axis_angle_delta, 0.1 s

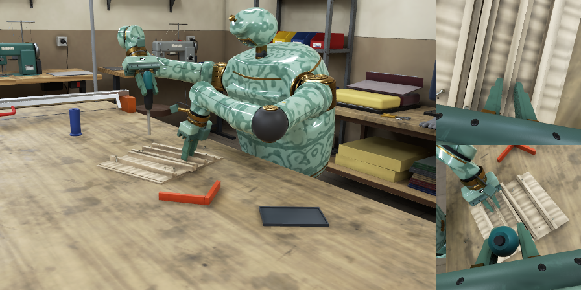R 530 -139 217, 0 60 -80, 100 0 0, 29. L 470 -3 24, 10 -29 -95, -94 -34 0, 19. Base. Camera 1206 1175 439, -57 -78 -26, -81 58 2

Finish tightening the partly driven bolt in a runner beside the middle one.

right position: 0.0 0.0 0.1; rotation: -0.95 -0.30 -0.13 0.1; gripper: 0.1
left position: 0.0 0.0 -0.2; rotation: 0.51 0.78 -0.36 0.1; gripper: 1.6
base: 0.0 0.0 0.0
